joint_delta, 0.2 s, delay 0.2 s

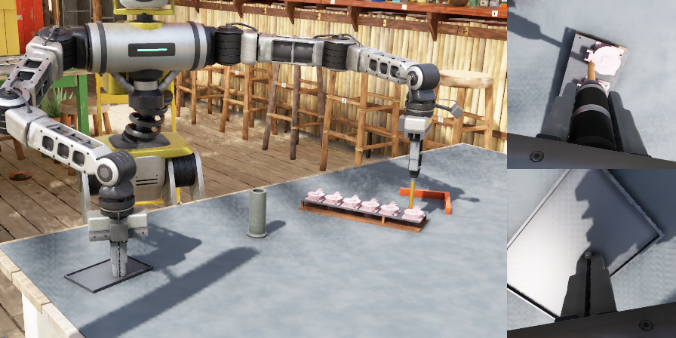R joints 69 28 -88 68 -104 75 -133, 525 -178 15, 0 0 -100, 11 99 0, 2. L joints 85 66 -89 57 -90 85 -144, 470 551 154, 1 1 -100, 70 -71 0, 30. Torso joints 403. Base. Camera 1734 -404 589, -88 37 -29, 38 92 2

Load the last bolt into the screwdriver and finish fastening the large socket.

R500500500500500500500498 L499499501497503501497470 B500500500
